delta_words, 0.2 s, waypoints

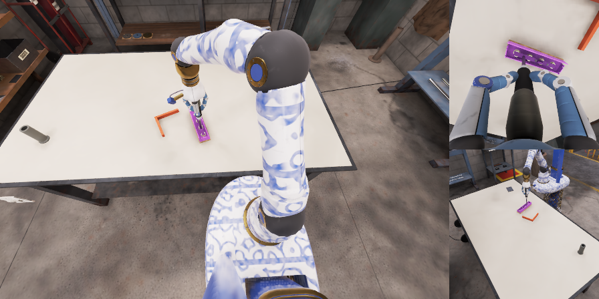R -115 530 483, 0 100 4, -17 -4 99, 23, tips 0 -20 146, 16 9 146, -17 9 147. Base. Camera 700, 0 88 48, 100 0 0

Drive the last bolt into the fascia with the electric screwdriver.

R right 0 close 14t498522488i477488485m529481478
